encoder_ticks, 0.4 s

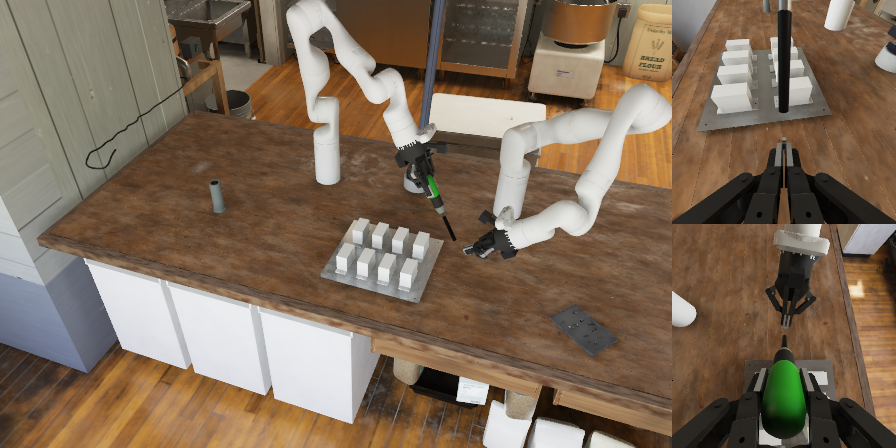R joints 14 26 -45 94 7 40 33, 392 121 282, 9 49 -87, 100 -4 8, 34. L joints -52 55 -47 108 -9 51 120, 418 265 111, -13 -74 -66, -98 17 1, 2. Camera 1689 368 1190, -72 -30 -62, -36 93 -3
2202,2347,1534,3116,2127,2504,2428,34,1453,2670,1512,3280,1941,2629,3412,2

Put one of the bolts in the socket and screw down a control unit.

2200,2346,1532,3116,2125,2503,2429,25,1466,2665,1500,3307,1928,2592,3403,0
